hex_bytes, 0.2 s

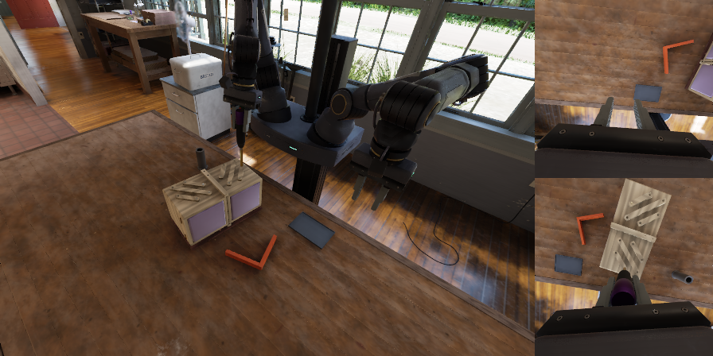R -70 386 700, -8 98 -16, -90 0 44, 30. L 243 382 380, 0 100 0, -76 0 65, 36. Base. Camera 725, 3 65 76, 100 -5 0

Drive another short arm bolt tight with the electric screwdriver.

800800800800800800D2C800800800800800800AC5800800800
